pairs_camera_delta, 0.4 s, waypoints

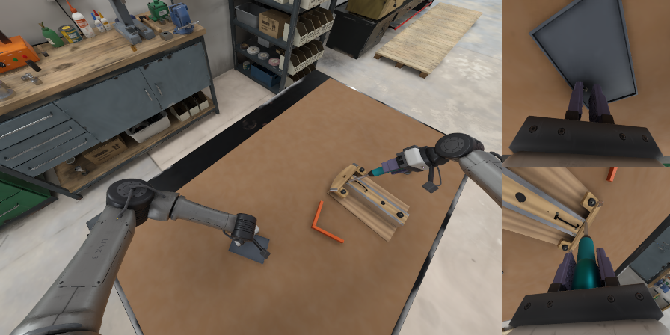R 514 2 621, -39 33 86, -92 -17 -35, 34. L -22 279 690, 0 50 87, -83 49 -28, 14. Base. Head 0 60. Camera 763, 0 -50 -87

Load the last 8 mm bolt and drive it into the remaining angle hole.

R: position x=+0 y=-1 z=-1 rotation rx=+0.0 ry=-0.1 rz=+0.0 grip=-34 | L: position x=-7 y=-16 z=-8 rotation rx=+0.0 ry=+1.0 rz=+1.8 | base forward=+0 left=+0 turn_left=+0.0
